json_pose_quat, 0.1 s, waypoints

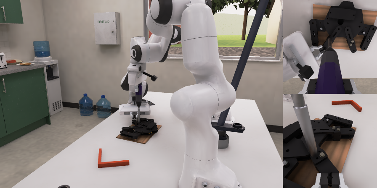R 493 -100 48, -32 87 -37, 94 34 0, 5. L 450 -64 242, 0 0 -100, 0 100 0, 34. Camera 18 1080 545, 33 -91 -26, -94 -34 -1
{"right": {"position": [0.493, -0.100, 0.048], "rotation": [0.460, -0.474, -0.678, -0.322], "gripper": 0.005}, "left": {"position": [0.450, -0.064, 0.242], "rotation": [0.002, -0.001, 1.000, 0.001], "gripper": 0.034}}

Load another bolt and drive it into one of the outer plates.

{"right": {"position": [0.492, -0.102, 0.047], "rotation": [0.459, -0.476, -0.677, -0.322], "gripper": 0.007}, "left": {"position": [0.450, -0.063, 0.262], "rotation": [0.002, -0.008, 1.000, -0.001], "gripper": 0.024}}
